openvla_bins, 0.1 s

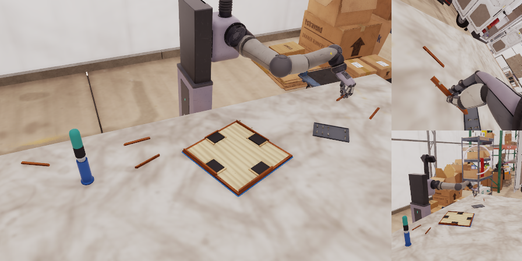R 674 -162 1548, -1 79 62, 65 47 -60, 1, tips 13 30 105, 20 44 106, 6 45 106, -8 36 48. Base. Camera 914, 0 -79 -61

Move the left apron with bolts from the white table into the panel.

128 128 128 128 128 128 0 128 128 128 128 128 128 128 128 128 128 128 128 125 128 128
